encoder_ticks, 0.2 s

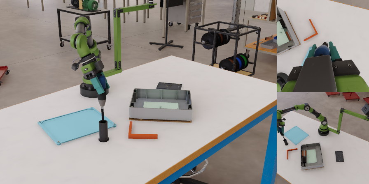R joints 49 36 11 62 -5 86 -96, 466 -307 249, 42 20 -89, 43 -90 0, 42. Camera 1523 -1155 803, -65 65 -39, 71 71 0
2610,2454,2176,2751,1989,3026,957,42

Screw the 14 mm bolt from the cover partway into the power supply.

2608,2416,2179,2774,1985,3044,956,1
